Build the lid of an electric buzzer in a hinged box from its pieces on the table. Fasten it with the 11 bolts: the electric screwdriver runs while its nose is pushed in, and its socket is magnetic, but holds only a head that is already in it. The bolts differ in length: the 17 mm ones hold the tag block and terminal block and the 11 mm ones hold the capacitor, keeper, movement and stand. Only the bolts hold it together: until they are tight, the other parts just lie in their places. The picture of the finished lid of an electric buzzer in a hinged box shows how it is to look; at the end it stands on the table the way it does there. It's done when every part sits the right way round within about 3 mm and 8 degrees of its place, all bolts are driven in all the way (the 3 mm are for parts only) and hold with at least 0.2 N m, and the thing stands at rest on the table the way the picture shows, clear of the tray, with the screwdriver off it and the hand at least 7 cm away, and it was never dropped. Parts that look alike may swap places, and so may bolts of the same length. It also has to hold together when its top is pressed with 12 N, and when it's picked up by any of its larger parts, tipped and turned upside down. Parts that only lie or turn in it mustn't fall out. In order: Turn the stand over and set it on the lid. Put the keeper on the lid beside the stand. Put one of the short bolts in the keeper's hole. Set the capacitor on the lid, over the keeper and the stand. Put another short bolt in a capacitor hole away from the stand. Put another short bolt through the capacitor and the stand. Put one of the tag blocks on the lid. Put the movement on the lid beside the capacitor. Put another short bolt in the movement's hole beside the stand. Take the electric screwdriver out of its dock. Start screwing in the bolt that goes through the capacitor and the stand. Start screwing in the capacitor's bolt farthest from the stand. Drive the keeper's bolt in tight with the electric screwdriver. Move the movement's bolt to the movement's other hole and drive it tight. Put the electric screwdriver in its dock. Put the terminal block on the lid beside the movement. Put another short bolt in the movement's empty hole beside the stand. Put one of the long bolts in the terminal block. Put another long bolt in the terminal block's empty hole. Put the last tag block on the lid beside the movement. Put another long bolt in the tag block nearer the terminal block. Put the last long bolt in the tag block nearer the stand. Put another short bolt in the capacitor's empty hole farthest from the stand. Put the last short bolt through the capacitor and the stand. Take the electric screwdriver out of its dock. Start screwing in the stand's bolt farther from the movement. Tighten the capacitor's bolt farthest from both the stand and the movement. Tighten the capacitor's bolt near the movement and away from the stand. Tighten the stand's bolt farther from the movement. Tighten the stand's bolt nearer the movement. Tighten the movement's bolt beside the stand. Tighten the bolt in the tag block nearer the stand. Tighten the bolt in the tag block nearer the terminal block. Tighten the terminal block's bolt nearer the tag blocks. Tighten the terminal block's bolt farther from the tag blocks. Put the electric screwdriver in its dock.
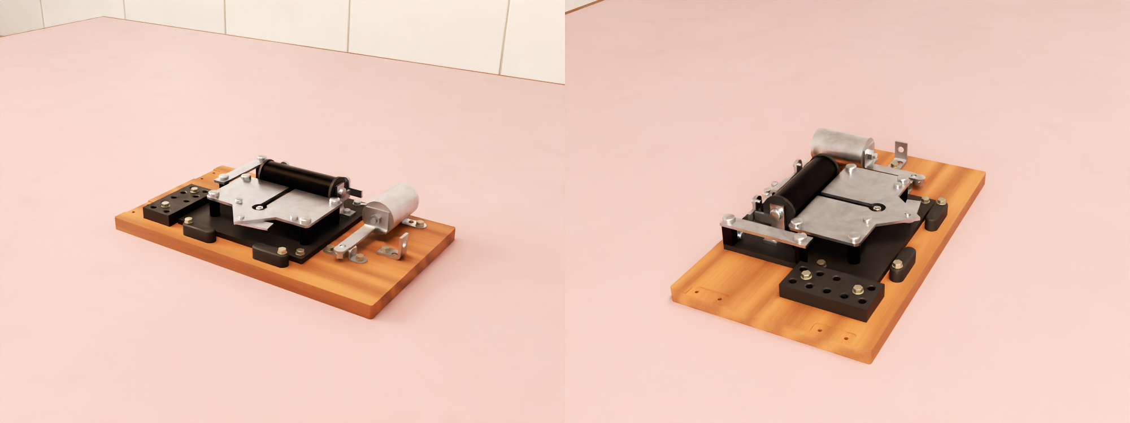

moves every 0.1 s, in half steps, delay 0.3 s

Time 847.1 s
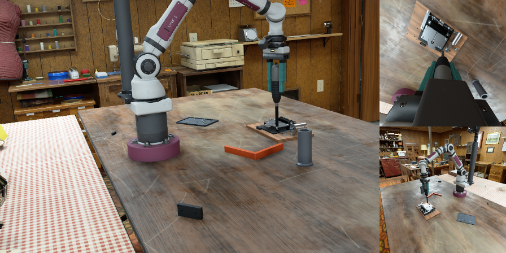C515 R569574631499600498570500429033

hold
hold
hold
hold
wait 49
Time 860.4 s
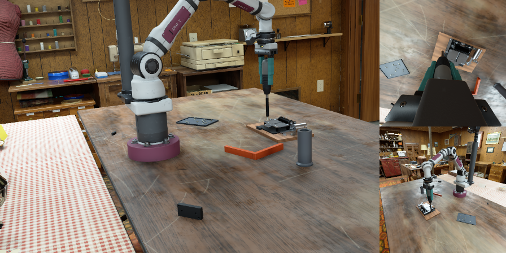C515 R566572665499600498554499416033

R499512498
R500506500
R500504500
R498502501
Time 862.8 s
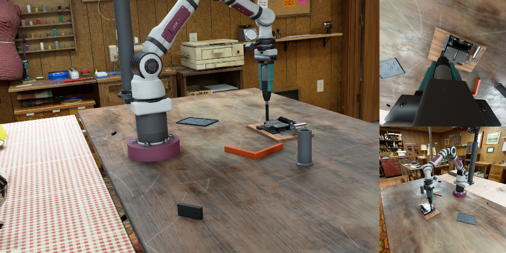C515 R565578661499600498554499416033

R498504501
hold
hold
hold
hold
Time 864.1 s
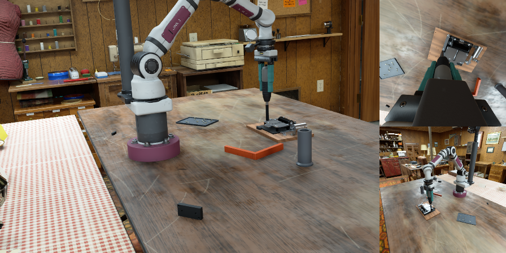C515 R565578661499600498554499416033

hold
hold
hold
hold
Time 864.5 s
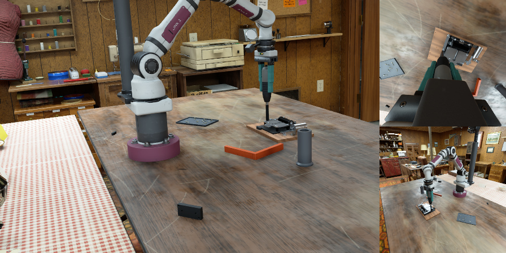C515 R565579661499600498554499416033

R500506500
hold
hold
hold
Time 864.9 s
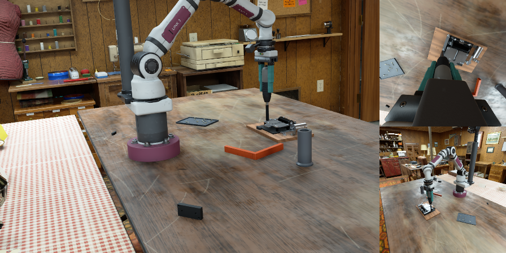C515 R565579661499600498554499416033

R500502500
R500498500
hold
hold
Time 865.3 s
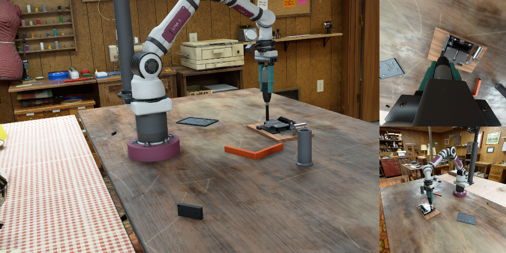C515 R565579661499600498554499416033

hold
hold
hold
hold
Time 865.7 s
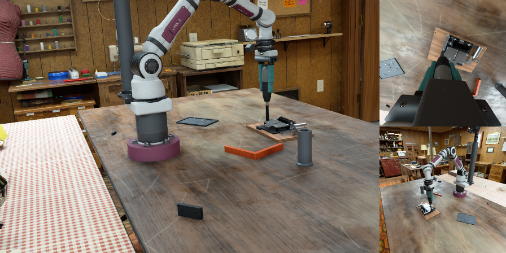C515 R565579661499600498554499416033

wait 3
R500504500
R498508501
R498508501
R500506500
hold
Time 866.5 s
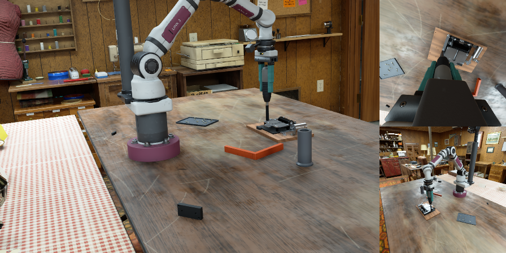C515 R565579661499600498554499416033

hold
R500506500
hold
R500506500
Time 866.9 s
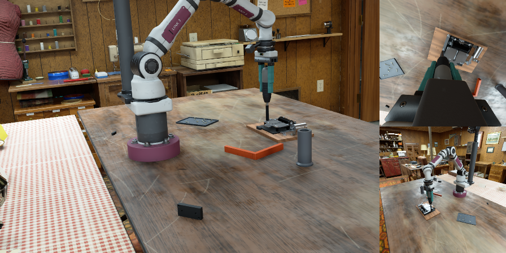C515 R565579661499600498554499416033

R500508500
hold
R500508500
R500508500
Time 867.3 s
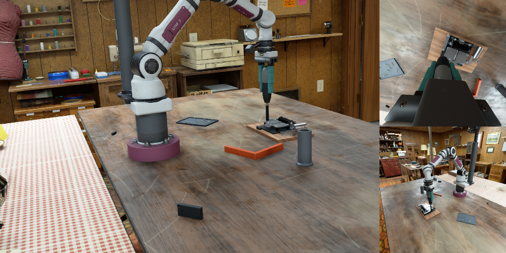C515 R565579661499600498554499416033

R500508500
R500508500
hold
hold
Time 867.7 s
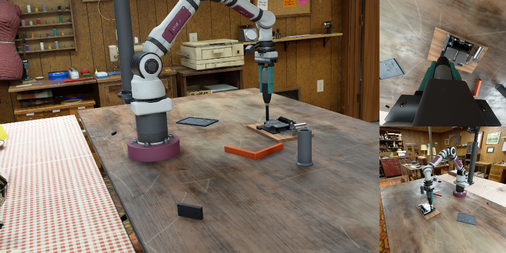C515 R565580661499600498554499416033

hold
hold
hold
hold
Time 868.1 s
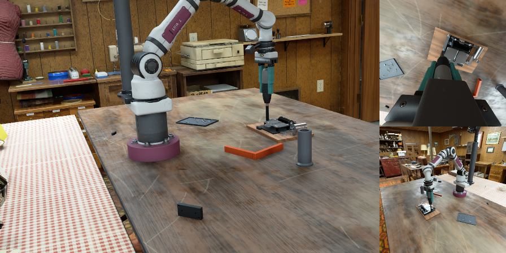C515 R565580661499600498554499416033

hold
hold
hold
hold
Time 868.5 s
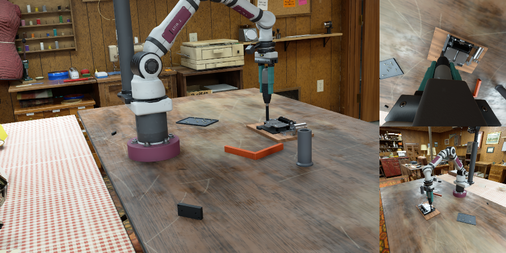C515 R565580661499600498554499416033

hold
hold
hold
hold
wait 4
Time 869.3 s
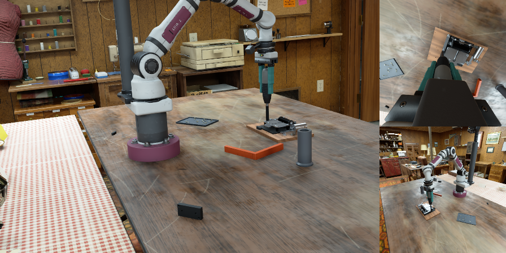C515 R565580661499600498554499416033

hold
hold
hold
hold
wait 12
